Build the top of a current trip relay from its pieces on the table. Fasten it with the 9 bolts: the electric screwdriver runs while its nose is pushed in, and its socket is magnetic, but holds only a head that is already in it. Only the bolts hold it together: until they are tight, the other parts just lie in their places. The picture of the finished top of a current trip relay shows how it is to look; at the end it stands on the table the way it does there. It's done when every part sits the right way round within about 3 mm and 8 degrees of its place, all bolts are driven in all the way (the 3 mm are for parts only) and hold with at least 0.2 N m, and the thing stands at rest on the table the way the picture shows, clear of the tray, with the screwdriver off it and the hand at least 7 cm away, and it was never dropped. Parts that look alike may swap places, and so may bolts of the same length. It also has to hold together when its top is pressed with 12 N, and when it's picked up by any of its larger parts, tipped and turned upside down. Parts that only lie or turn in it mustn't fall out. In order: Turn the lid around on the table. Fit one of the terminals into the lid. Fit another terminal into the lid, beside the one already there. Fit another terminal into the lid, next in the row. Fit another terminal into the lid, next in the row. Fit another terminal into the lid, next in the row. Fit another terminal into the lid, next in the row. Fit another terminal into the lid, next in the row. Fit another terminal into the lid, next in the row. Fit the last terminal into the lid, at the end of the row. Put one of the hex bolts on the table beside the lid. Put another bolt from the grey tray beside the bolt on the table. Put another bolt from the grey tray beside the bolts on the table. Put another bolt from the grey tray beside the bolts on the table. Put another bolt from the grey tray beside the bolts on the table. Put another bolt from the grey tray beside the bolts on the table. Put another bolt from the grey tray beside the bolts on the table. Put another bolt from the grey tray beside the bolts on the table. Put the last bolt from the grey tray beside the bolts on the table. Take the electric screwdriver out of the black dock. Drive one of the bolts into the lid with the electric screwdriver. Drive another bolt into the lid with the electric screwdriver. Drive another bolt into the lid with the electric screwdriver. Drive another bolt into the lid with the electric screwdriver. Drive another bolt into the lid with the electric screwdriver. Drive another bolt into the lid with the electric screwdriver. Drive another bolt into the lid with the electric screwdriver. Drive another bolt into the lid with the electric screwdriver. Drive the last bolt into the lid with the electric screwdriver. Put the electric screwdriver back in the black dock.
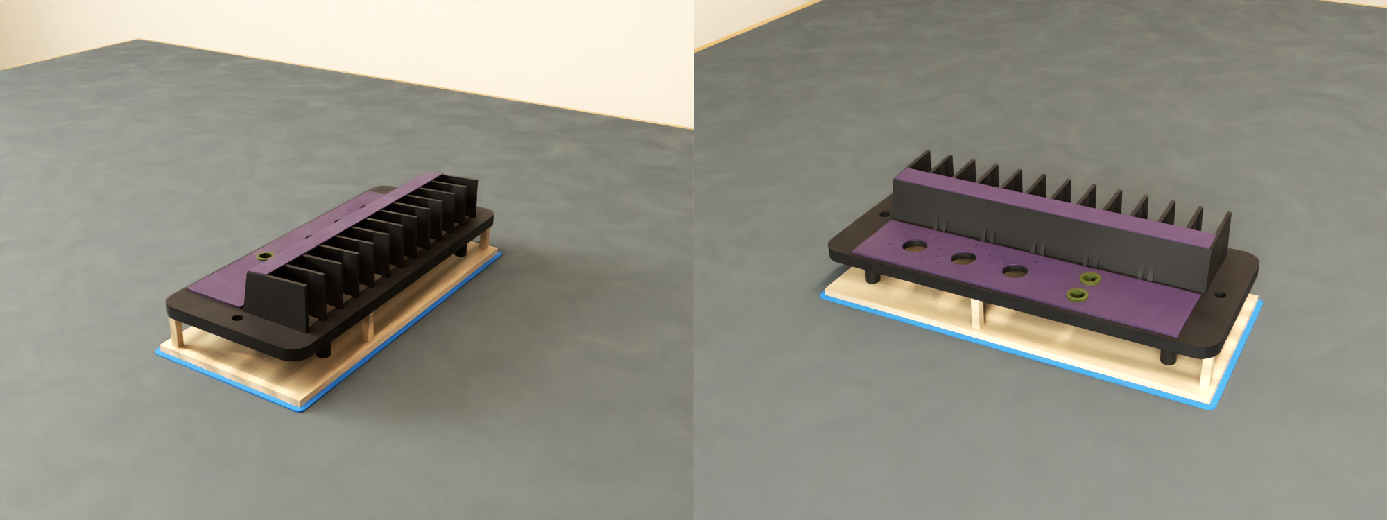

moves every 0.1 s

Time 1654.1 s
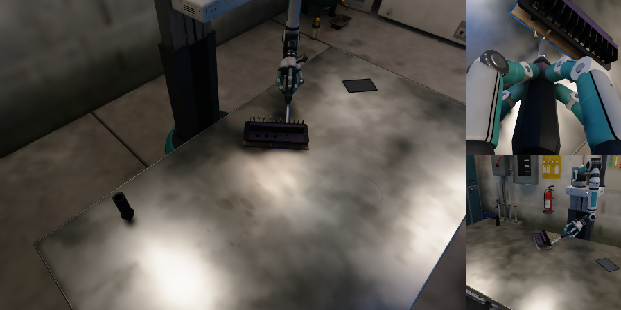C549 R561717532493557418407526526026t500478643i517494644m509517643r484517644l477491644e551580585

Rt497525483
R499501499t497525483l537515471
R499501499t497525483
R498502499t497525483
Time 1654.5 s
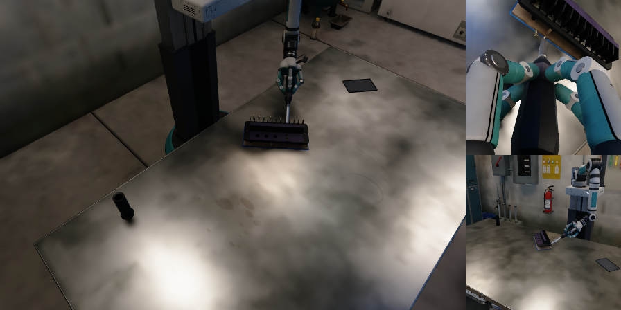C549 R561717532493557418407526526026t500478643i517494644m509517643r484517644l477491644e552581585

R498501499t497525483r519465470l537515470
Rt497524483
R499502499498500500500t497524483
R498505499496500501500t497524483r519465469
